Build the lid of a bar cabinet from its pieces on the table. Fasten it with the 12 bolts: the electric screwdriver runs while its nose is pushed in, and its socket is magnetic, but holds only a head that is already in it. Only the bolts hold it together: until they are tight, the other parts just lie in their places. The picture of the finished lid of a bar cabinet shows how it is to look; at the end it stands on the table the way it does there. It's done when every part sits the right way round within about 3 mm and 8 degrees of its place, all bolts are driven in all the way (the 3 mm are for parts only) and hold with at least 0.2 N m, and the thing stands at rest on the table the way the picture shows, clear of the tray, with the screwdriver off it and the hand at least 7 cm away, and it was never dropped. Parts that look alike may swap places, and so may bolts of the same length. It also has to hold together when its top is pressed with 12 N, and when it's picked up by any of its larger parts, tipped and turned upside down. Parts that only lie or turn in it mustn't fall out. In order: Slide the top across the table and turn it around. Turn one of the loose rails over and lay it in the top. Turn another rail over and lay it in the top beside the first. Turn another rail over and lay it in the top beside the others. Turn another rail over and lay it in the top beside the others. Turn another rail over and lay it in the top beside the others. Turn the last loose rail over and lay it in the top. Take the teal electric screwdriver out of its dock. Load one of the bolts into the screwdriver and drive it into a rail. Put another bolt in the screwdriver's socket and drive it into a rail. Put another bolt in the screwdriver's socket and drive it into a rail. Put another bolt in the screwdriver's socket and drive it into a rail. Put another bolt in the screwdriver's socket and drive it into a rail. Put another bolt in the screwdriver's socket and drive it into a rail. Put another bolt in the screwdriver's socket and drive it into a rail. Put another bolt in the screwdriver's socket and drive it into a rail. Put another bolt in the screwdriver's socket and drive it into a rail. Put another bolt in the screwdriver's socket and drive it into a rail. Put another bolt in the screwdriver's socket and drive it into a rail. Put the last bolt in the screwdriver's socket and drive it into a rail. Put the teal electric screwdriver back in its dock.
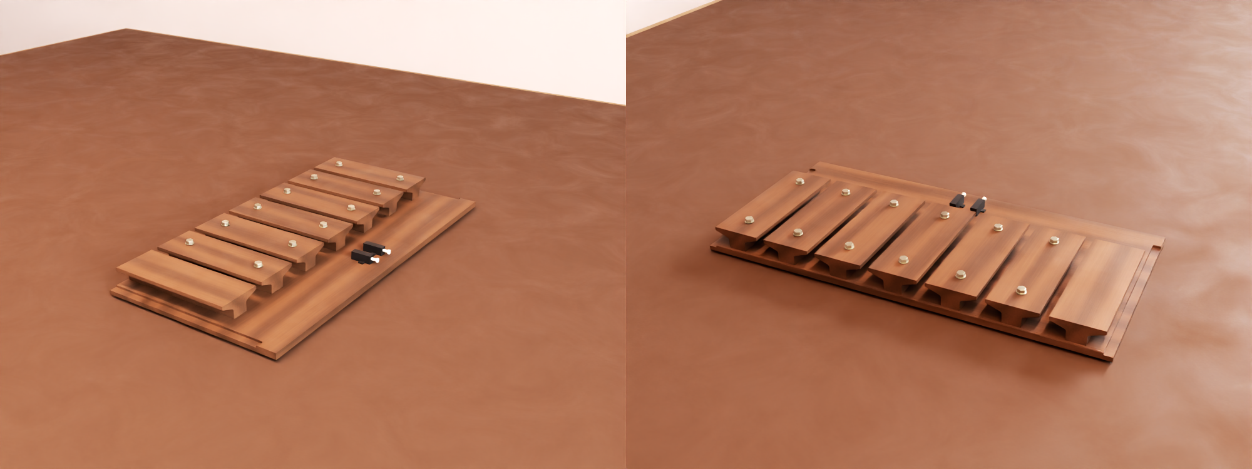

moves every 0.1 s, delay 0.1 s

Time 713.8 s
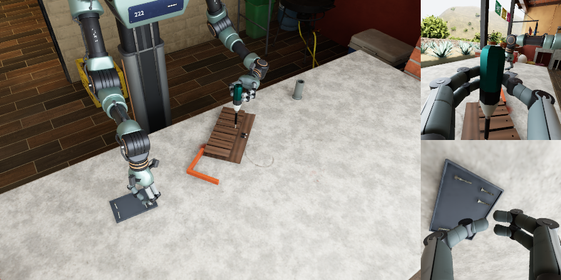C545 R443730406500598478586489449006t500488629i512511631m488511631e405666489 L527692503454493411411499546027t500523645i512479647m488479646e510674619

hold
hold
hold
hold
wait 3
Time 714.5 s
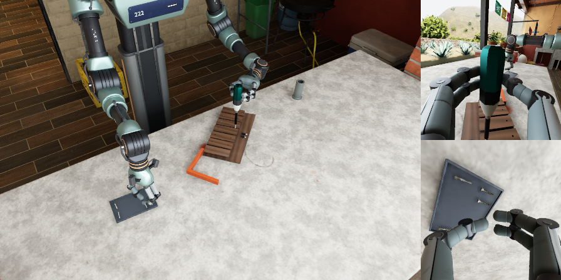C545 R443730406500598478586489449006t500488629i512511631m488511631e405666489 L527692503454493411411499546027t500523645i512479647m488479646e510674619

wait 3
L499499500
L497500499
L496500498
L495501498
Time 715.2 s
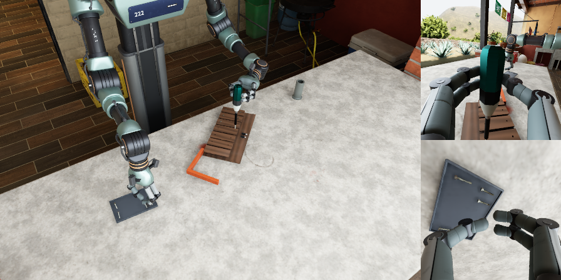C545 R443730406500598478586489449006t500488629i512511631m488511631e405666489 L526692503454493411411499546027t500523645i512479647m488479646e510674618

L495501498
L495501498
L496501499
L498502500
